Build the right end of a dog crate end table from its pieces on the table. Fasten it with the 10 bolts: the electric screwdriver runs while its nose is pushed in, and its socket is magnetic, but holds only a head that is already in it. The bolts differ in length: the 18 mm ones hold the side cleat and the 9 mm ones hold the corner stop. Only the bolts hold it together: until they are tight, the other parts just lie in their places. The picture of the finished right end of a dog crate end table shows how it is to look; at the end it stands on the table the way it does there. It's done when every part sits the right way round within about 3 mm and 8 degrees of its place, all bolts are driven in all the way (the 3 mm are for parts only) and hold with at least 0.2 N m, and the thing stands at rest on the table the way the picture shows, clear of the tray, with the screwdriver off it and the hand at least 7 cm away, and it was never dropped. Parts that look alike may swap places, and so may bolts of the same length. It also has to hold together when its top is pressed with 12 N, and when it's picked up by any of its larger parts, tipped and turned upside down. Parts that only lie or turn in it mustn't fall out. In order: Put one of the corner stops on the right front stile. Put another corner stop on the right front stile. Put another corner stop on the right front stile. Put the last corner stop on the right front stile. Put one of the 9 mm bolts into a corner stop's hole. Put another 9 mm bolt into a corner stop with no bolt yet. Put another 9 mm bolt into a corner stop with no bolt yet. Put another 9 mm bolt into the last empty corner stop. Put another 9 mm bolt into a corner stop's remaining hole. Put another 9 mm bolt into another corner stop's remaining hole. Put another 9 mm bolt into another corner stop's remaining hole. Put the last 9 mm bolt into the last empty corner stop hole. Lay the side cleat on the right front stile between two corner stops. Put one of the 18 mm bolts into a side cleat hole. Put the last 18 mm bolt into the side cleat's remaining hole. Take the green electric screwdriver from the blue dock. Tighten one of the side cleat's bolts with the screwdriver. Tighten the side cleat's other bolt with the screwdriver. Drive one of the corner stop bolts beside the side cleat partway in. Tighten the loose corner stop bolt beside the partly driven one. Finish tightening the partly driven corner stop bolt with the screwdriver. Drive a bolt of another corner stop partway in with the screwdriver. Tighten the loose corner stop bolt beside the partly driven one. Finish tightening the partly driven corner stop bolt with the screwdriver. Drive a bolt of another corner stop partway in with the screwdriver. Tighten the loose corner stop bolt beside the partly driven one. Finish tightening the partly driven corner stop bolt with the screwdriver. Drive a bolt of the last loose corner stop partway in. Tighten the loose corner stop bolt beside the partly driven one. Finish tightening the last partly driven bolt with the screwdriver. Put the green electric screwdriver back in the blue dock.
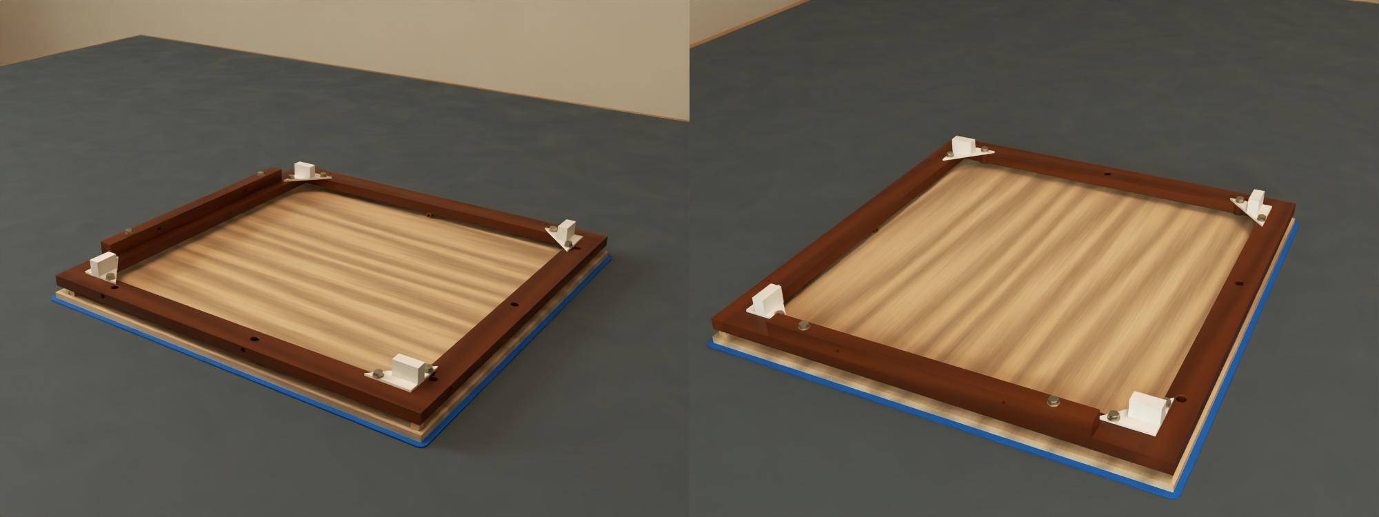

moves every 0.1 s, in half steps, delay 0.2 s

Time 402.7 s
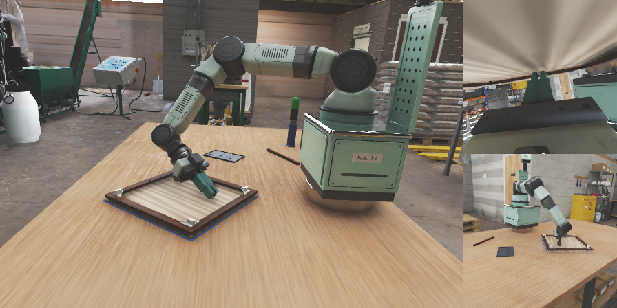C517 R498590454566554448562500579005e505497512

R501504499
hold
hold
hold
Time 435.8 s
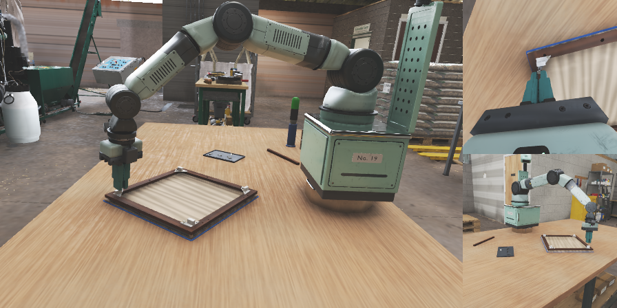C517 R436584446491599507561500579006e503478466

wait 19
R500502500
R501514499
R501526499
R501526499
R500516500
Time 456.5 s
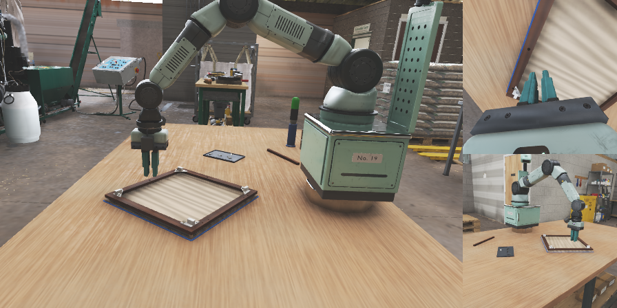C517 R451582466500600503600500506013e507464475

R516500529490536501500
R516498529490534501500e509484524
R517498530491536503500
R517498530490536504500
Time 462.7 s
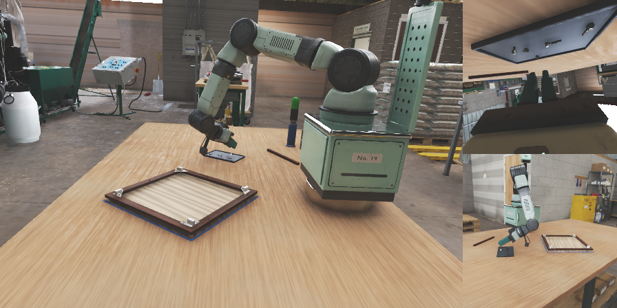C517 R512584570552554566421501561013e518480532

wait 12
R500514500
R501530501501498501500
R500536503e497532506
R500532503
R501518501
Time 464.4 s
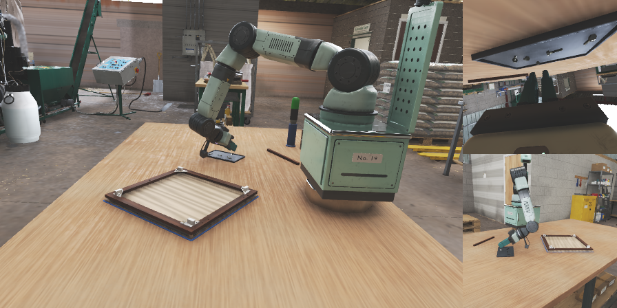C517 R512589570551554567420501560013e518483532

R500506500
hold
R500500500500500500487
hold
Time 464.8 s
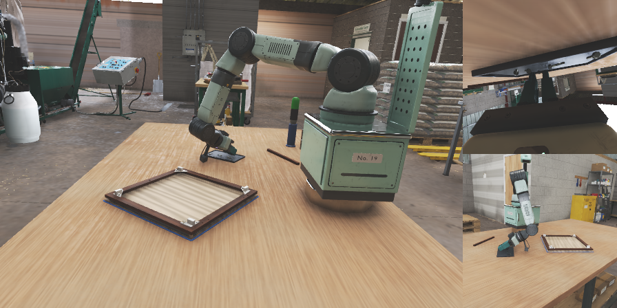C517 R512592570551554567420501560013e517487533

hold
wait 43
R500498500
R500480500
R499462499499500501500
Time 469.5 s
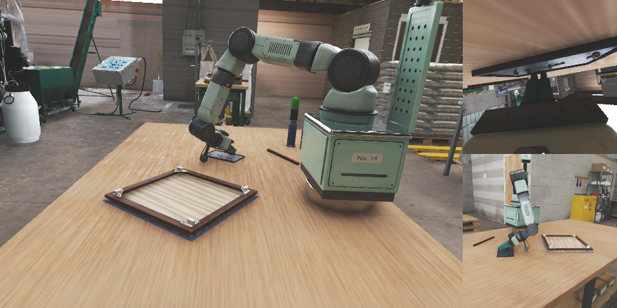C517 R512592570551554567420501560006e517487533

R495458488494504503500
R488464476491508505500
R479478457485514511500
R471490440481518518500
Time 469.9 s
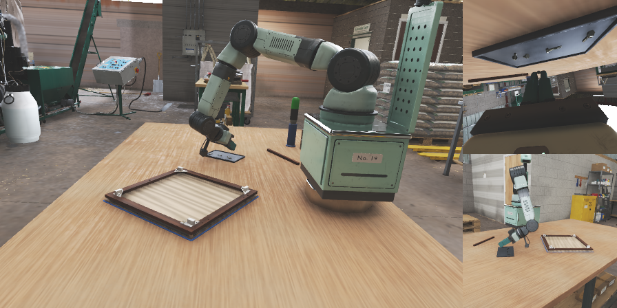C517 R511586569551556566421501561007e519480533

R467496432478520520500
R463496428477520522500
R464496432478520523500
R466496434479520525500
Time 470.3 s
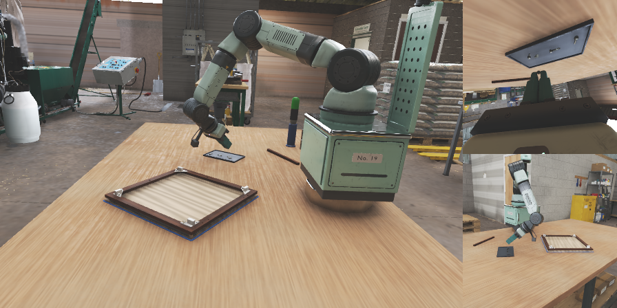C517 R505582557551569551429501570006e521474533

R464496435479520525500e518486513
R461496435481522526500
R461496435484522526500
R459494432482520528500
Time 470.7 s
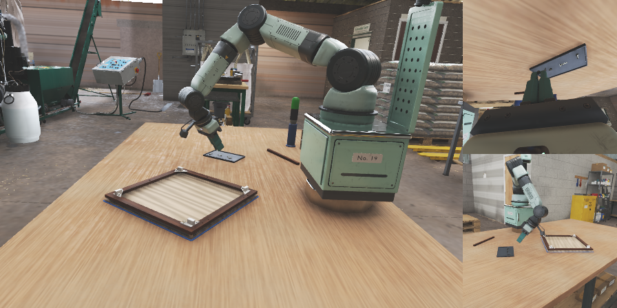C517 R498581542543584532440501580006e524470534

R460492431482520528500
R461492432485522528500
R461490432486520529500
R460490433488520531500
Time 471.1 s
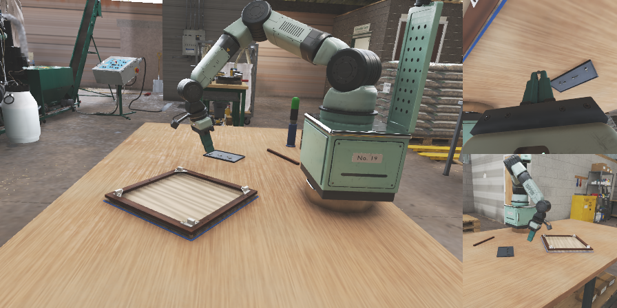C517 R489580527529595514453500588006e527466535

R457488433488522531500
R458490438491520528500
R464502444492516527500
R470514457495514521500
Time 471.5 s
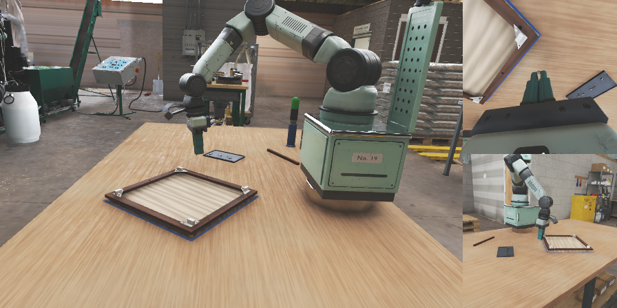C517 R480578513508600503468500595006e528461534

R484528474495508513500
R495536488
R500526497500500503500
hold
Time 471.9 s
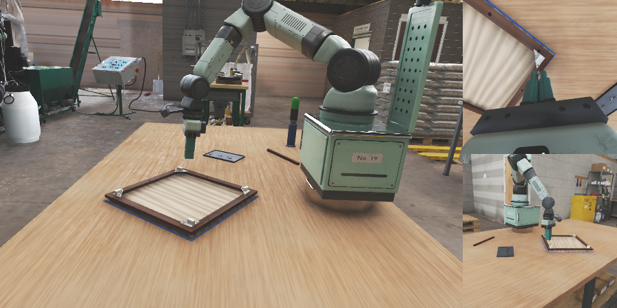C517 R474581503493600498478500598006e525460529

hold
hold
hold
hold
hold
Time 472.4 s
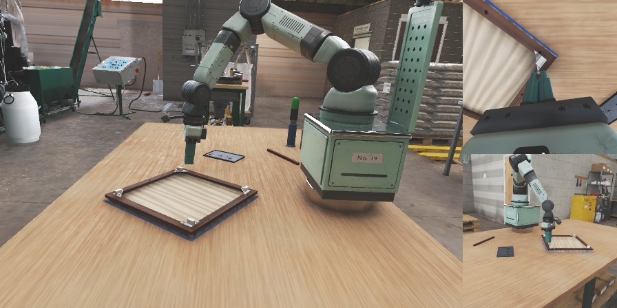C517 R474584503492600498478500598006e524462528

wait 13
R500504500
R500516500
R500526500
R500524500
R500514500
R500508500
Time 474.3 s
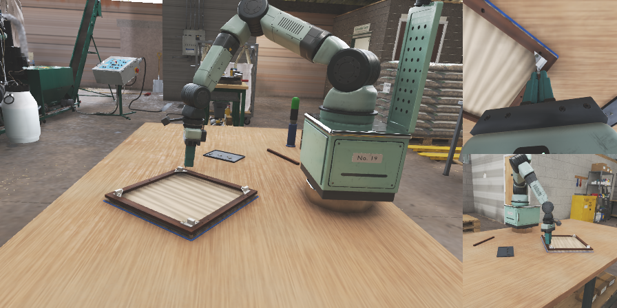C517 R474587503492600498478500598006e522464528

R500506500
hold
R497502500
hold
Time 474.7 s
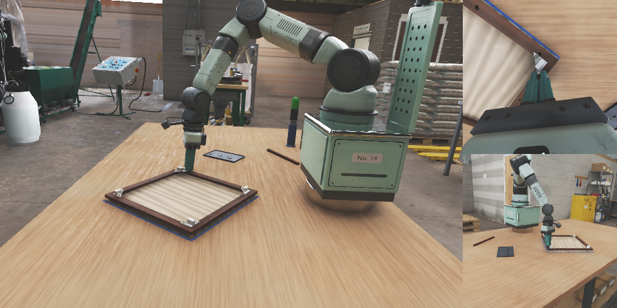C517 R474589503492600498478500598006e521465528

R499502499
hold
hold
hold
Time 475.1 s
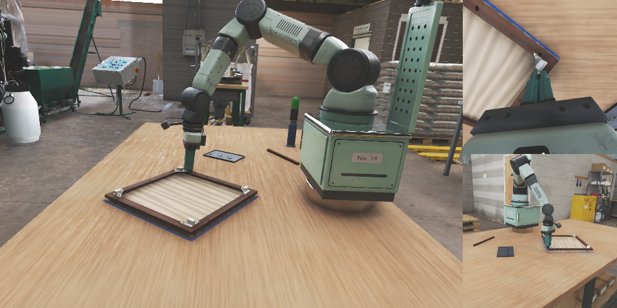C517 R473589503492600498478500598006e521466528

hold
hold
hold
hold
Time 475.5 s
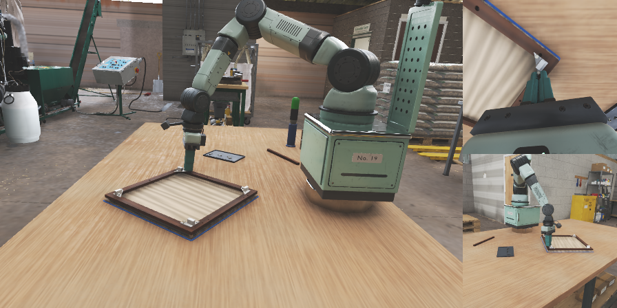C517 R473590503492600498478500598006e521466528

hold
hold
hold
hold
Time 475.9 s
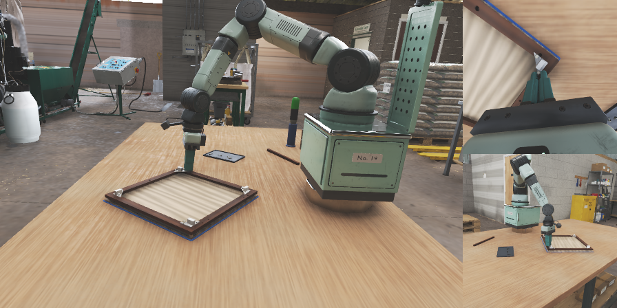C517 R473590503492600498478500598006e521466528

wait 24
R500500500498500504500e504498504
R501502501498500510500
R501502501498500513500
R500502500498500513500
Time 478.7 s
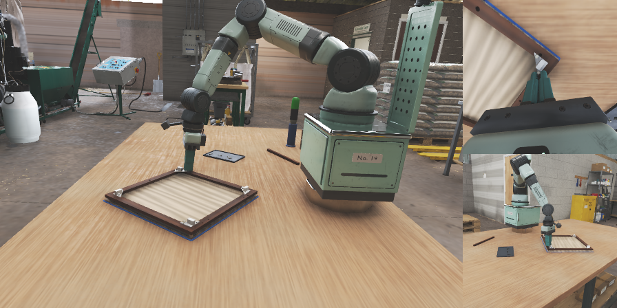C517 R473590503491600498478500598006e521465528

R499502501498500513500
R500500500498500513500
hold
hold
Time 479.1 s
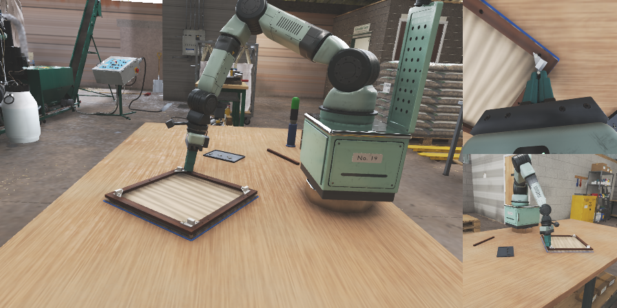C517 R473590503481598496478499598006e521462525

hold
hold
hold
R503500500499500501500
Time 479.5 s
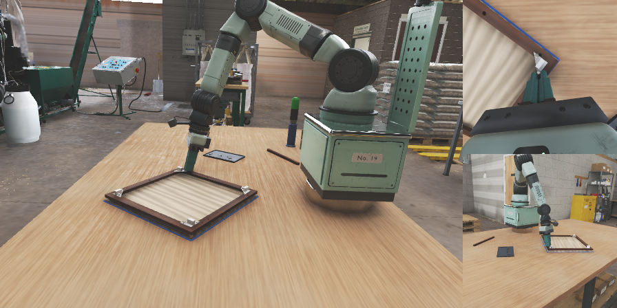C517 R473590503478597496478499598006e520460522

hold
R500500500
hold
hold
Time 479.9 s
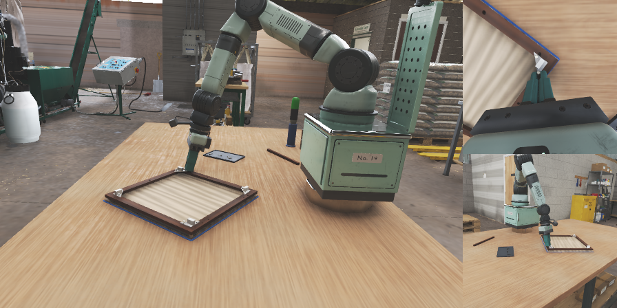C517 R474590503477597495478500598006e521460522

hold
hold
hold
hold
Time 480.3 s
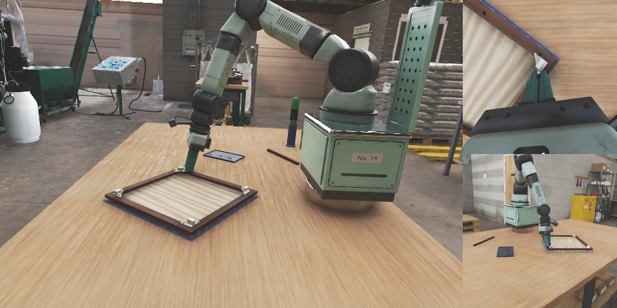C517 R474590503477597495478500598006e521460522

hold
hold
hold
hold
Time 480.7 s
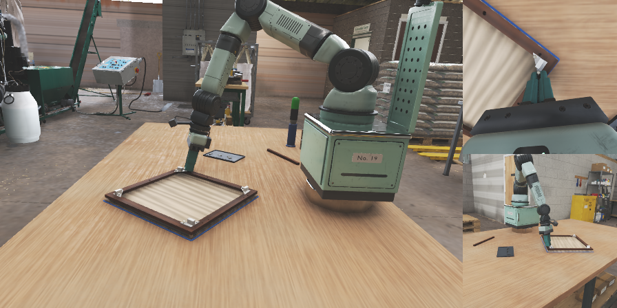C517 R474590503477597495478500598006e521460522

hold
hold
hold
hold
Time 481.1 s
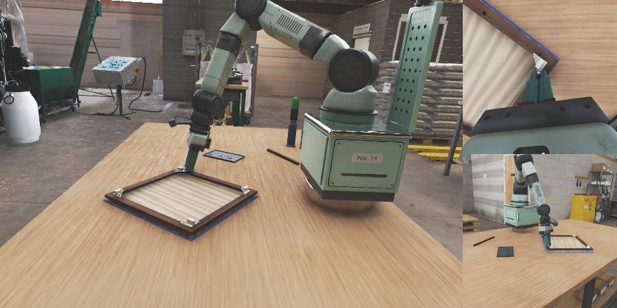C517 R474590503477597495478500598006e521460522

hold
R500500500500500500515
R500500500500500500505
hold
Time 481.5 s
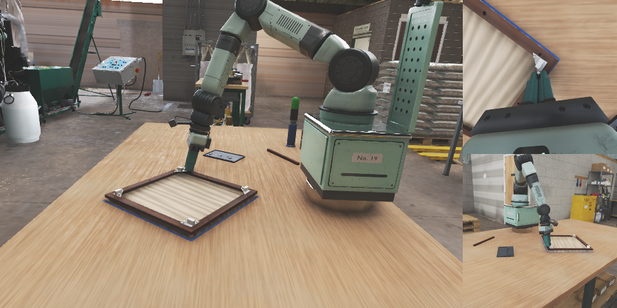C517 R474590503477597495478500598006e521460522

hold
hold
R500496500
R501490501
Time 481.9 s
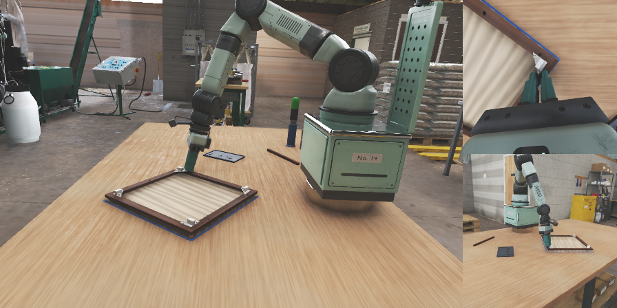C517 R474590503477597495478500598011e521460522

R504480502
R504472502500500500505
R504476502
R503488500
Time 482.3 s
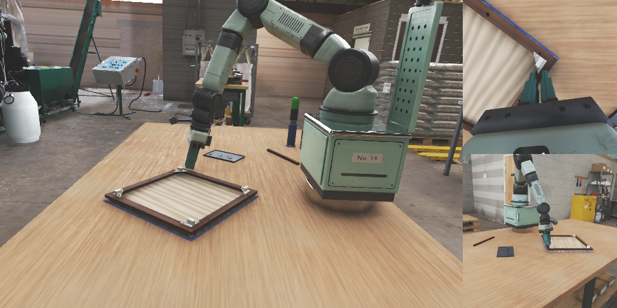C517 R474587503477597495478500598011e522458522

R500498500500500500497
hold
hold
hold
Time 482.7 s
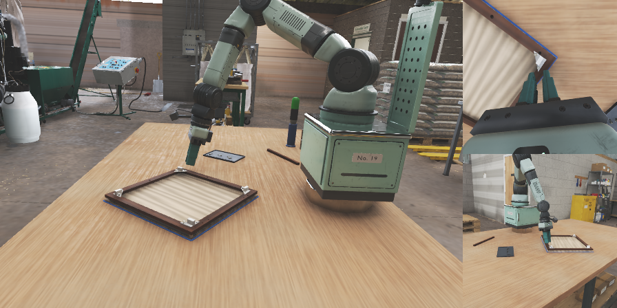C517 R474584503477597495478500598016e524456523

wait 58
R501498501500502500503
R515486508
R531476515
R556472530500502500495
R574474541500504500500e545456510
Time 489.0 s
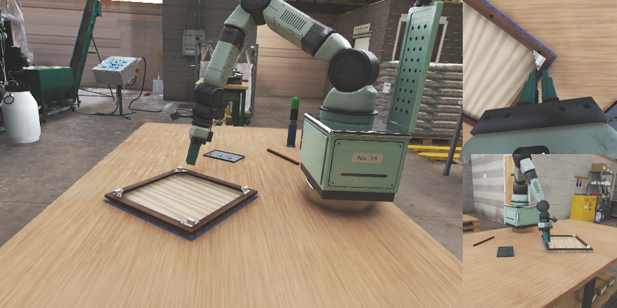C517 R476583504477597495479500598016e525454523

R580478554500504497500
R579484558
R563490559500502497500
R545496554
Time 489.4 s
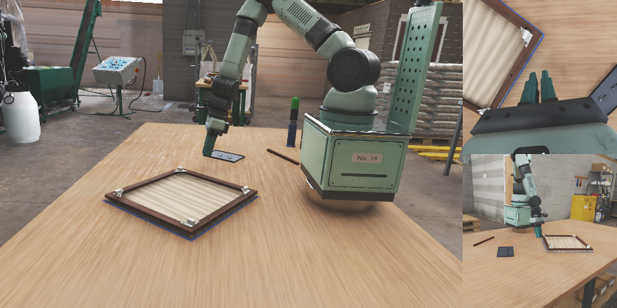C517 R490578513477597496481500598011e534445525

R530500543e497486479
R523502536500500497500e472486449
R517502536502500493500
R517502542503500489500
